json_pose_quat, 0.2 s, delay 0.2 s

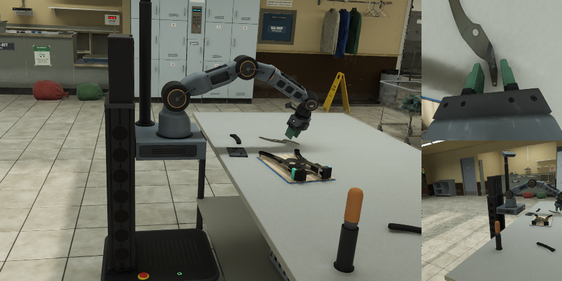R 616 66 47, -21 35 -92, 86 51 0, 34. Base. Camera -130 -1702 567, 19 94 -29, 98 -18 5
{"arm": {"position": [0.616, 0.066, 0.047], "rotation": [0.179, -0.483, -0.851, -0.101], "gripper": 0.034}, "base": [0.000, 0.000, 0.000]}

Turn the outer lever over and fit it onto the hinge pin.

{"arm": {"position": [0.616, 0.066, 0.026], "rotation": [0.179, -0.479, -0.853, -0.101]}}
